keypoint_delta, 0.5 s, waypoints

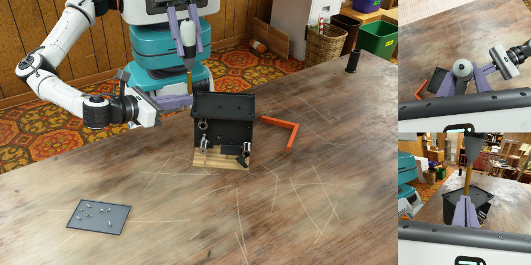R -37 554 835, 78 24 58, 59 1 -81, 2. L -25 407 831, 20 81 -55, -94 1 -33, 37. Base. Camera 798, 0 63 78, 100 1 0

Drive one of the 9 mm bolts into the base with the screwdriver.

R500500500503500497497500504 L500502501509500502491500496 B500500500
